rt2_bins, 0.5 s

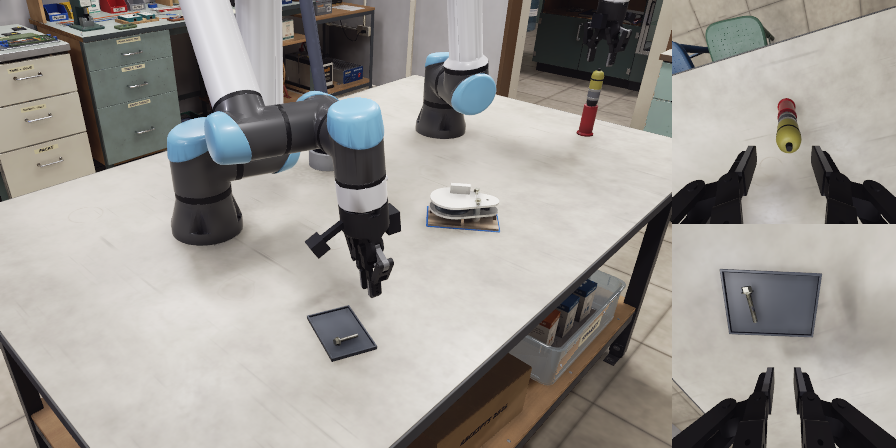R 510 -403 81, 4 11 -99, -94 35 0, 20. L 379 708 229, 0 0 -100, 96 -26 0, 56. Camera 1019 -997 628, -61 62 -50, 71 70 0

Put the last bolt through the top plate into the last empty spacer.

0 135 65 119 161 117 151 194 128 128 128 128 128 128 88
